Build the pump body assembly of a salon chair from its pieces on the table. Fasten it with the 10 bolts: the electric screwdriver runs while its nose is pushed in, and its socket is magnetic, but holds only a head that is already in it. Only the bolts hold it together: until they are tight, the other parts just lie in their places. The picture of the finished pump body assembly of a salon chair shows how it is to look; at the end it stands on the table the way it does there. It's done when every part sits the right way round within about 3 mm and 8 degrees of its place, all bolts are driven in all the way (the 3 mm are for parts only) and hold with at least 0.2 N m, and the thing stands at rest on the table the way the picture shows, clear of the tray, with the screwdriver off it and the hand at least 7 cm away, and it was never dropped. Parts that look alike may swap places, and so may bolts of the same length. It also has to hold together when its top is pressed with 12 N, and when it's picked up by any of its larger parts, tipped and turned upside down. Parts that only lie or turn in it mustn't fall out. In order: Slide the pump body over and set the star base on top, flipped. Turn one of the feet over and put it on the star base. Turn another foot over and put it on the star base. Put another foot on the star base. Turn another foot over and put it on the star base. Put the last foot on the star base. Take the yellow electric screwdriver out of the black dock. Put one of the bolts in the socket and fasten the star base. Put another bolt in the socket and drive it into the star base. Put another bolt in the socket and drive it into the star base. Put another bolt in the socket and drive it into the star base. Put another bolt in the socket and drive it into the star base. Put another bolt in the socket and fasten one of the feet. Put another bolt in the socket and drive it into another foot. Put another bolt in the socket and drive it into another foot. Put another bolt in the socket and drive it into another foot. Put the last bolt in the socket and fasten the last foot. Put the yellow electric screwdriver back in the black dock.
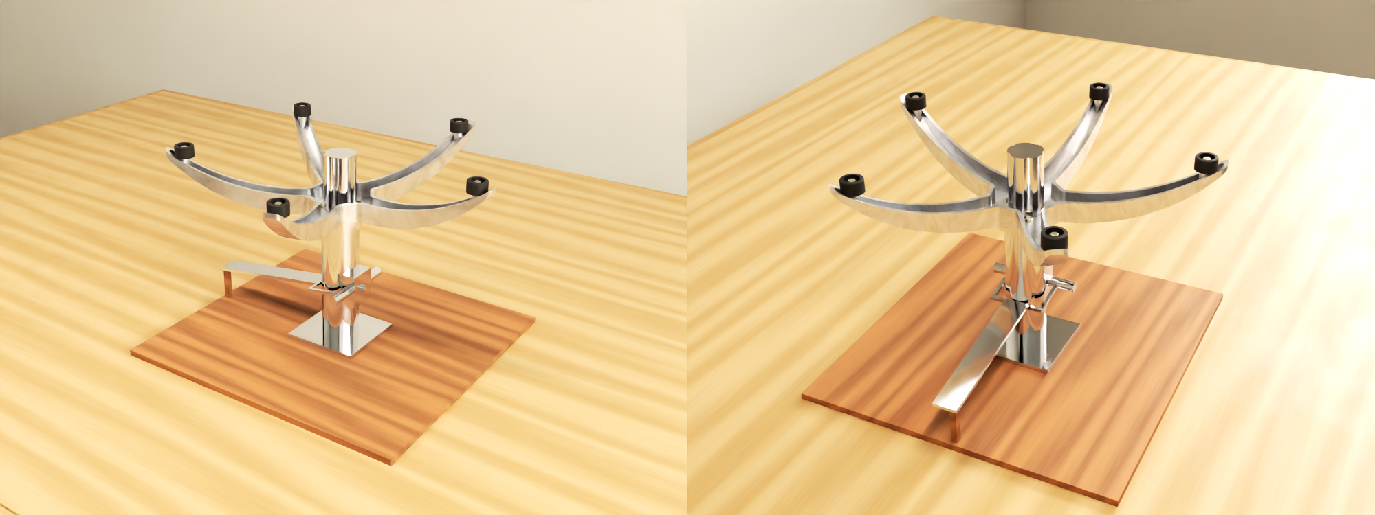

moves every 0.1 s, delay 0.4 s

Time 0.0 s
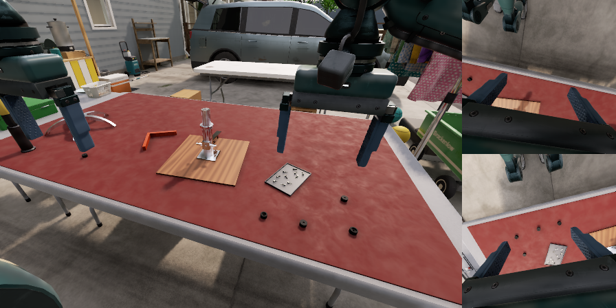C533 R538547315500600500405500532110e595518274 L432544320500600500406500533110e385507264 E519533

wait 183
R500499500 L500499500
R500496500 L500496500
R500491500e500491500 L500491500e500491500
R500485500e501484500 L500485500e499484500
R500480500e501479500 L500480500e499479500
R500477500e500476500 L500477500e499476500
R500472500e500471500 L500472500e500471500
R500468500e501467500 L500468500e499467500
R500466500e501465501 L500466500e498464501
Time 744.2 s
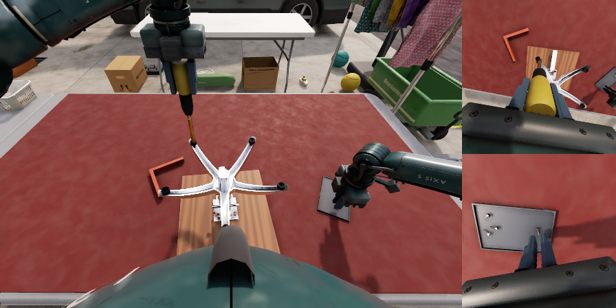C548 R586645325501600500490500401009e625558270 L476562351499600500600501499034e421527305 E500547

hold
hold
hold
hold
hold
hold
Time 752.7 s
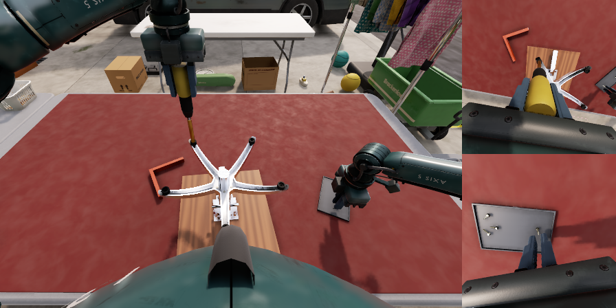C548 R586645325501600500490500401009e625558270 L476564352500600499600500499034e421528306 E500547

hold
hold
hold
hold
hold
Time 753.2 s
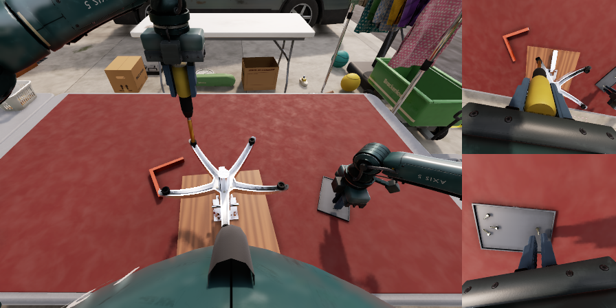C548 R586646325501600500490500401009e625558270 L476565352500600499600500499034e421530306 E500547

hold
hold
hold
hold
hold
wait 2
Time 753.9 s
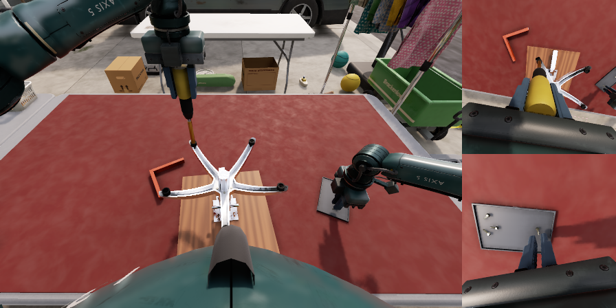C548 R586646325501600500490500401009e625558270 L476565352500600499600500499034e421531306 E500547

hold
hold
hold
hold
hold
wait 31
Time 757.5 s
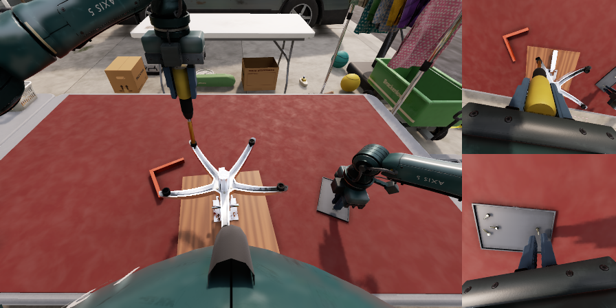C548 R586646325501600500490500401009e625558270 L476565352500600499600500499034e421531306 E500547

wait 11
R500502501 L500502501
R500504501 L500500501e499497499
R500507501 L500498501
R499509500500501500500 L499496500e498491498
R499510500 L499495500
R500509500 L499493500e499489498
R500507500 L500493500
R499505500
R499504500
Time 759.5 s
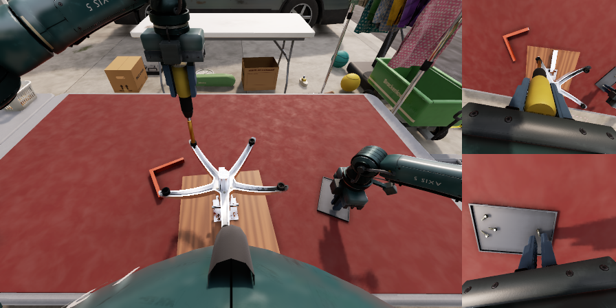C548 R586648325501600500489500401009e624559270 L476564352500600499600500499034e421529305 E500547

hold
R500501499
R500500499500500500491
hold
hold
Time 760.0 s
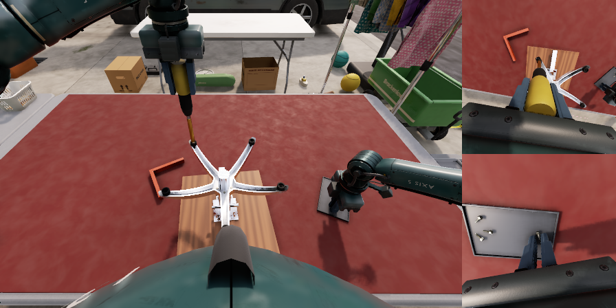C548 R586652326501600500489500401009e623561271 L475563352500600499600500499034e420526305 E500547

hold
hold
hold
hold
hold
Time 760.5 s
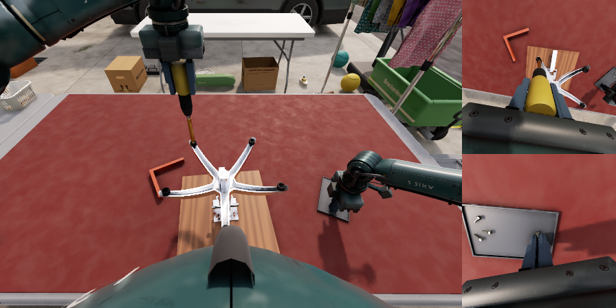C548 R586652325501600500489500401002e623561271 L475563352500600499600500499034e420526305 E500547

hold
R501499500
R501496500
R500493500
R500490500
R500492500
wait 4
